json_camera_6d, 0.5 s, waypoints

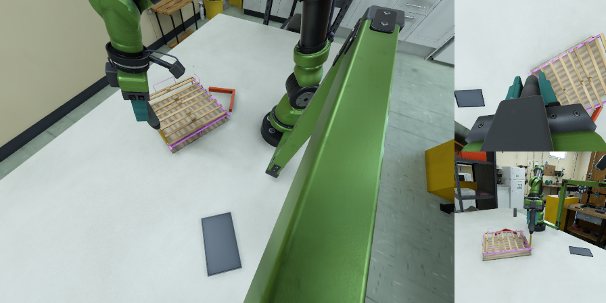R -225 -108 399, -29 54 79, -31 -84 45, 34. Camera 528, 0 -47 -88
{"arm": {"position": [-0.225, -0.108, 0.399], "rotation": [-0.906, 0.115, -0.406, -0.309, -0.837, 0.452], "gripper": 0.034}}

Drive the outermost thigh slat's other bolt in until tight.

{"arm": {"position": [-0.225, -0.106, 0.403], "rotation": [-0.906, 0.116, -0.407, -0.310, -0.836, 0.453], "gripper": 0.000}}
